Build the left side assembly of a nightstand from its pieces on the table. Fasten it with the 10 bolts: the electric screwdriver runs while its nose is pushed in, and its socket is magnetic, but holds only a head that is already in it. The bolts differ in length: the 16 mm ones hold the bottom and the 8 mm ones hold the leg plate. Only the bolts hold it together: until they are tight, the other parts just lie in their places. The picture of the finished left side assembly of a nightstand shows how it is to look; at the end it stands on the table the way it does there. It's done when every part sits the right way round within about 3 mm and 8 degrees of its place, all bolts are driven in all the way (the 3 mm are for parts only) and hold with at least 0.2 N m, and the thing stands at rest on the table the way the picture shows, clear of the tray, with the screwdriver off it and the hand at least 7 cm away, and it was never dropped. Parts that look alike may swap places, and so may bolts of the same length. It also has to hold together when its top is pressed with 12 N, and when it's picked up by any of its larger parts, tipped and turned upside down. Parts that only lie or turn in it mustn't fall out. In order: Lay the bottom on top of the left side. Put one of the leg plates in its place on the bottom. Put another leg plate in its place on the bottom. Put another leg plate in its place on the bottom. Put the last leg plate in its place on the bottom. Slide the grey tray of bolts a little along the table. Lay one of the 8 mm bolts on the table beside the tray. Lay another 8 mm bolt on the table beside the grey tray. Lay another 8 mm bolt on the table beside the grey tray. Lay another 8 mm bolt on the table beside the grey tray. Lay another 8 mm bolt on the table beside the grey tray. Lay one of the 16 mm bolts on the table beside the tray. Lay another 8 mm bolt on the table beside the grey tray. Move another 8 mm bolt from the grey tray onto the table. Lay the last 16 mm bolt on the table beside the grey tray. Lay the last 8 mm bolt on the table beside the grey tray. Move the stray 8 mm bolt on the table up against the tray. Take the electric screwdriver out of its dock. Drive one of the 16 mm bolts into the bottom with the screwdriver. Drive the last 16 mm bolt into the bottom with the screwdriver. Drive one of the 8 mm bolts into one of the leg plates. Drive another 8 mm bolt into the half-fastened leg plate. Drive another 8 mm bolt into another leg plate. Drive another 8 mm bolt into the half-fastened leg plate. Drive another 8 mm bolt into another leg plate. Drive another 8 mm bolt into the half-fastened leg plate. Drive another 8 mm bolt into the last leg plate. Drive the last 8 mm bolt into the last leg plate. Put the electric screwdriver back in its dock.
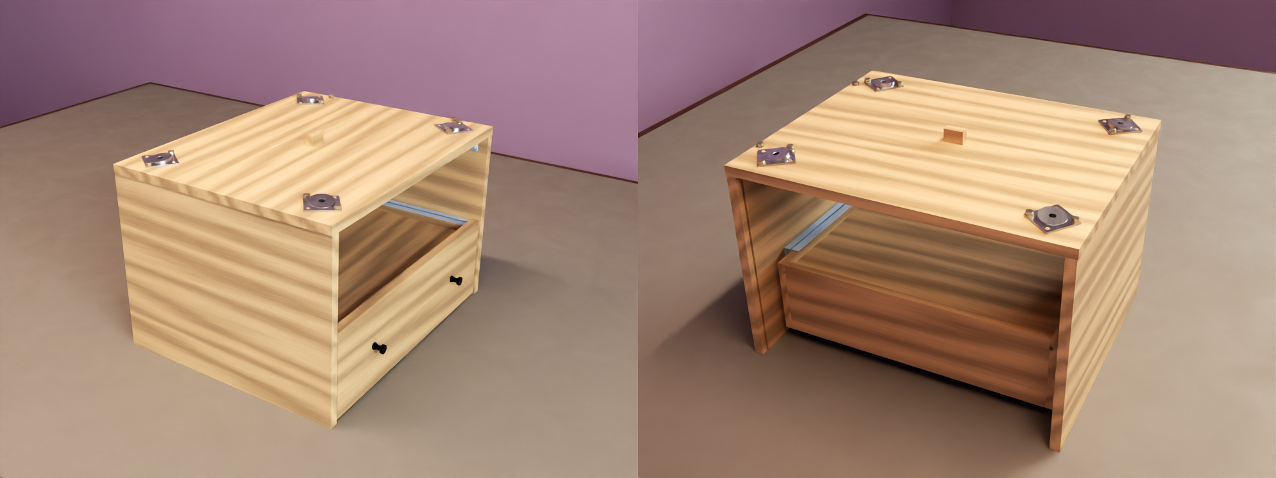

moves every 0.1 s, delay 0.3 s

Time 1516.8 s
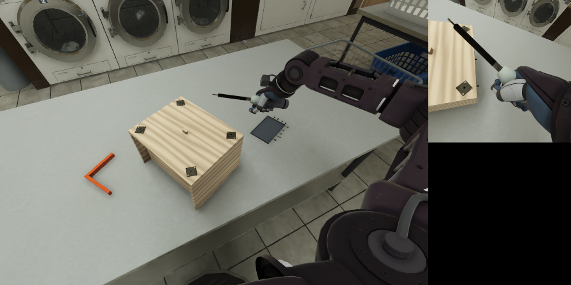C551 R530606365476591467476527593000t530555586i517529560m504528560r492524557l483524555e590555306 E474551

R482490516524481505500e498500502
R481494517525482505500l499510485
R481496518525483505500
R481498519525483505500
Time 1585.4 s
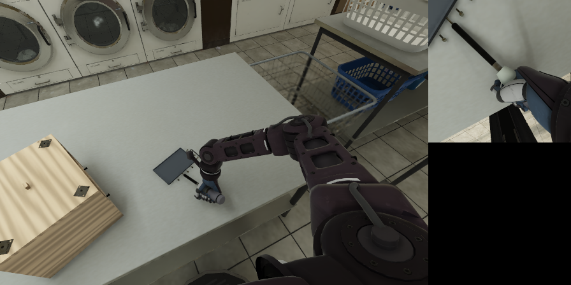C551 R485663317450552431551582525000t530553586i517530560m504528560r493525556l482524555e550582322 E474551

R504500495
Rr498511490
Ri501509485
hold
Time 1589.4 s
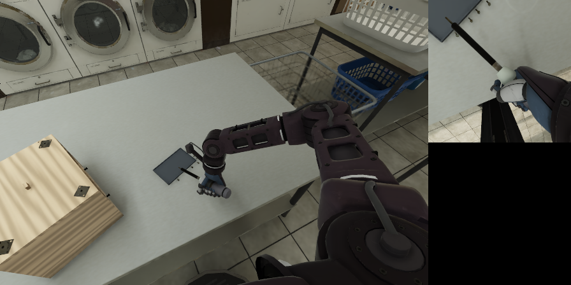C551 R488648317458558430542581542000t530553586i517530560m505528560r493524556l482524555e557573324 E474551

R481474524517476507500m499508487
R482475524517477506500
R482475524518476505500
R483475522519476503500
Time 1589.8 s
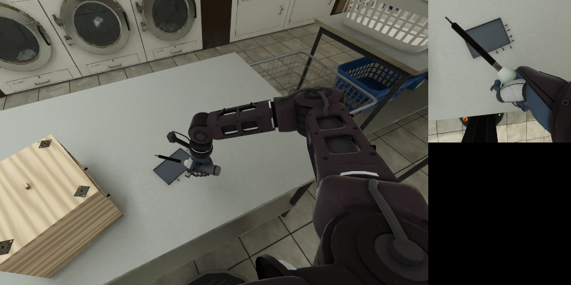C551 R480638327476571433513570570000t530553586i517530560m505528560r493525556l482524555e551567327 E474551

R483474520520477502500
R483474520520477501500
R483474520519477501500r498511490e490483503
R484475519519477501500
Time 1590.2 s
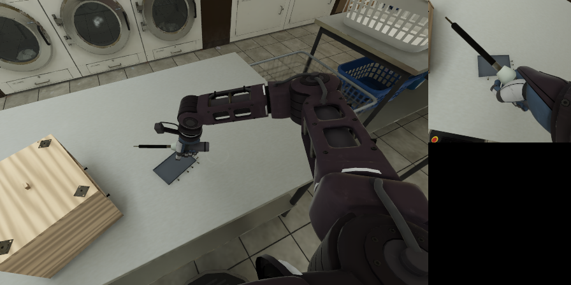C551 R474628338492585447481550584000t530553586i517530560m504528560r493525556l482524555e547561329 E474551

R485476518520477501500
R485477517520477500500
R483475517521478499500
R483476516521479497500i501509485m500508487
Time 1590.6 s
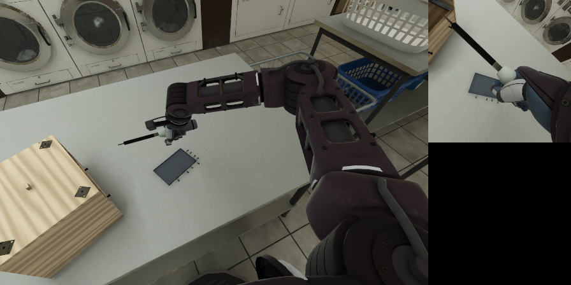C551 R467620347504596473451526583000t530553586i517530560m504528560r492525556l482524555e543555330 E474551

R483476515522480496500
R483476514523481496500e490486501
R483476513523481496500
R482477513523481495500
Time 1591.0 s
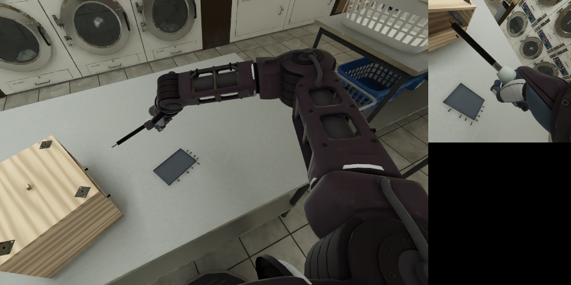C551 R461610356511599504426505567000t530553586i517530560m504528560r492525556l482524555e540551331 E474551

R482478512523481495500
R482478511523481495500l499509484
R483478509524482495500
R483478508525484494500
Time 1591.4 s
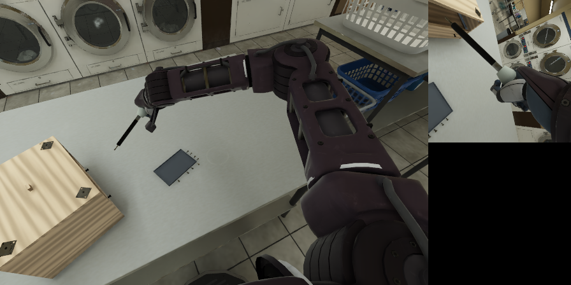C551 R454602364511591540410492543000t530553586i516530560m504528560r492525556l482524555e536547331 E474551

R483479506526486493500e489493499
R482479503526487493500
R482479502526488493500
R483478502526488492500
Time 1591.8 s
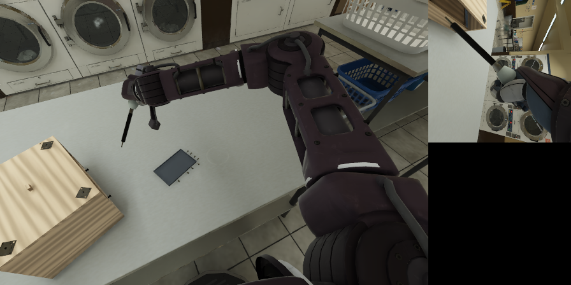C551 R447593370503571570402490514000t530553586i516530560m504528560r492525556l482524555e533544331 E474551

R484479502526488492500
R484480502526488493500r499512491
R485482503524488493500m501508487
R491488501515492495500
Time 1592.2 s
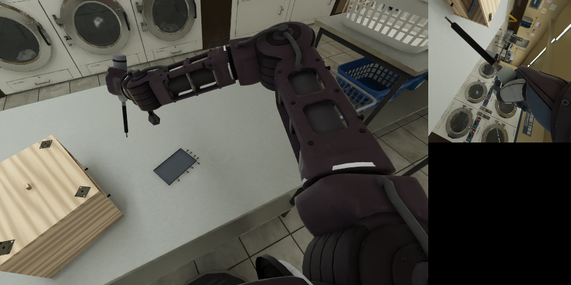C551 R439582373494539592400500494000t530553586i516530560m504528560r492525556l482524555e528541331 E474551

Rl500509483
hold
Rm500508487r499511490
hold
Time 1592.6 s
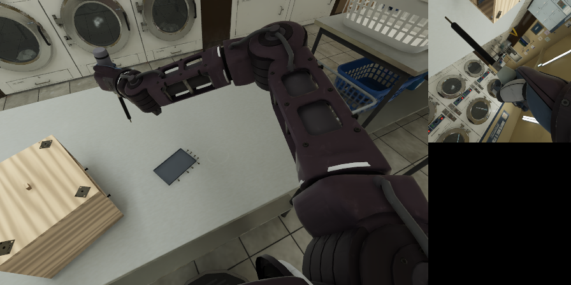C551 R433574374482509598403514481000t530553586i516530560m505528560r493525556l482524555e526541331 E474551

R499499499
B500503500
R499499498 B501511500
B503522500
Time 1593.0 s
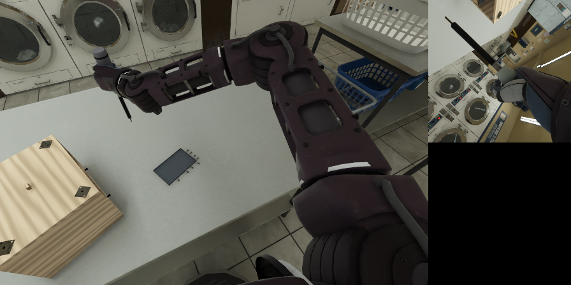C551 R433574374481508598403514480000t530553586i516530560m505528560r493525556l482524555e526541331 E474551

R496499497500500500500m499508487 B505533500
B506542500
B507551500
B507558500
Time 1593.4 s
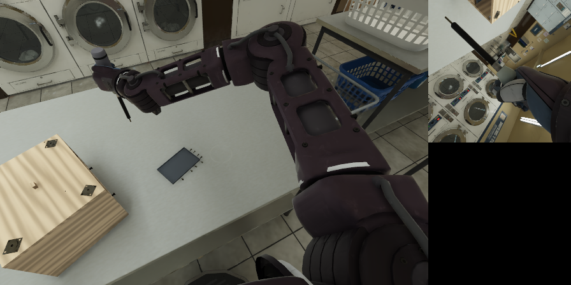C551 R432574374481508598403514480000t530553586i516530560m505528560r493525556l482524555e525541331 E474551

B508562500
Rm500508487 B509563499
B509564499
B508561500
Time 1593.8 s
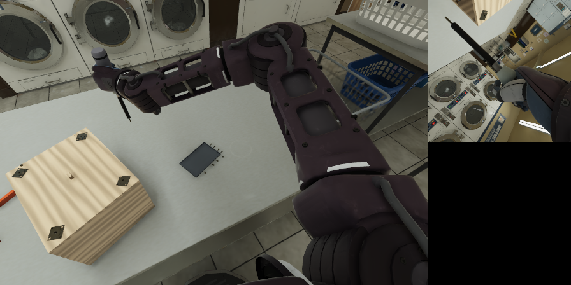C551 R432574374481508598403514480000t530553586i516530560m504528560r493525556l482524555e528541331 E474551

B507557500
B506550500
Rr498511491 B506542500
B505533500
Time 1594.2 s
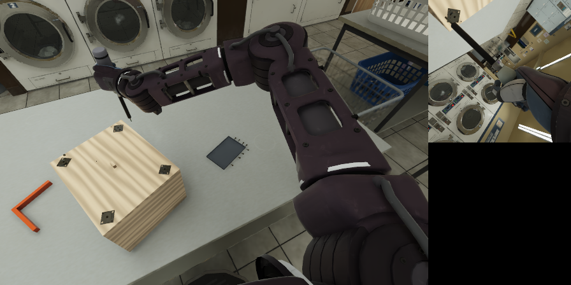C551 R433574375481508598403514480000t530553586i516530560m504528560r493525556l482524555e529541332 E474551

B503523500
B501511500
Rl501510483
hold
